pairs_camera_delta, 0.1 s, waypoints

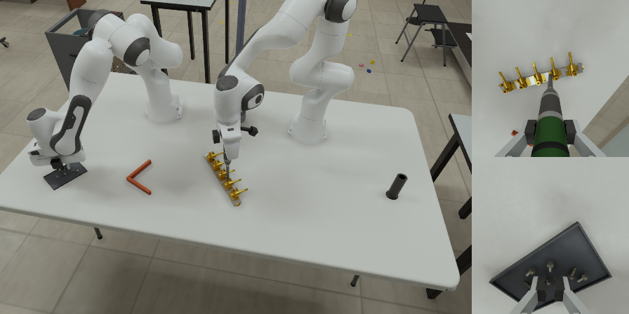R -716 42 1394, -2 69 72, 99 -11 13, 9. L -30 -34 1225, -1 69 72, 20 71 -68, 32. Camera 1075, 2 -70 -72

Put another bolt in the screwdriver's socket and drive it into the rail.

R: position x=+0 y=+0 z=-1 rotation rx=-0.1 ry=+0.5 rz=+0.6 grip=+1 | L: position x=+0 y=+1 z=+1 rotation rx=+0.0 ry=-0.1 rz=-0.1 grip=-31
